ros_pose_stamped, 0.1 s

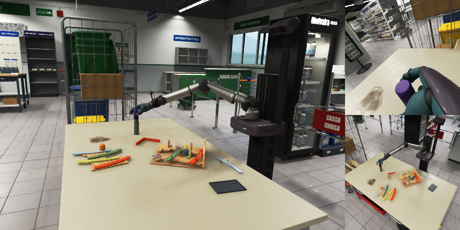R 766 -468 172, 79 30 -54, 34 -94 -3, 70, tips 15 4 125, 24 89 125, 6 89 125, -10 40 68, -22 40 59. Base. Camera 1203 1310 573, -38 -90 -22, -92 39 3
pose: {position: {x: 0.7662, y: -0.4681, z: 0.1719}, orientation: {x: -0.865, y: -0.144, z: -0.471, w: 0.094}}
gripper: {position: 0.0701}
thumb: {thumb_x: 0.0154, thumb_y: 0.0041, thumb_z: 0.1246}
index: {index_x: 0.0236, index_y: 0.0893, index_z: 0.1251}
middle: {middle_x: 0.0063, middle_y: 0.0891, middle_z: 0.1249}
ring: {ring_x: -0.0101, ring_y: 0.0398, ring_z: 0.0678}
little: {little_x: -0.0217, little_y: 0.0397, little_z: 0.0586}
base: {forward: 0.0000, left: 0.0000, turn_left: 0.000}

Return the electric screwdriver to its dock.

pose: {position: {x: 0.7519, y: -0.4731, z: 0.1776}, orientation: {x: -0.865, y: -0.144, z: -0.472, w: 0.093}}
gripper: {position: 0.0695}
thumb: {thumb_x: 0.0155, thumb_y: 0.0042, thumb_z: 0.1246}
index: {index_x: 0.0235, index_y: 0.0896, index_z: 0.1258}
middle: {middle_x: 0.0063, middle_y: 0.0891, middle_z: 0.1246}
ring: {ring_x: -0.0101, ring_y: 0.0405, ring_z: 0.0674}
little: {little_x: -0.0209, little_y: 0.0387, little_z: 0.0594}
base: {forward: 0.0000, left: 0.0002, turn_left: 0.000}
